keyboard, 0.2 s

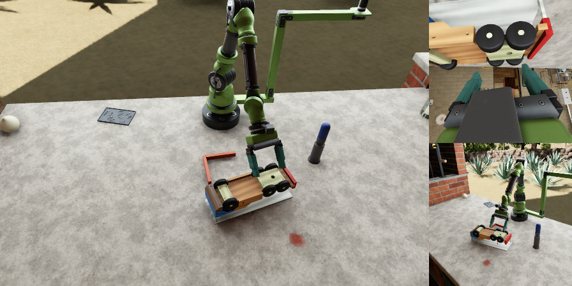R 184 783 648, 24 72 -66, 90 8 42, 91. Camera 1685, 0 71 70, 100 -1 0

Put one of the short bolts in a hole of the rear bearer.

> a14 r7 s5 k1 q5 j5
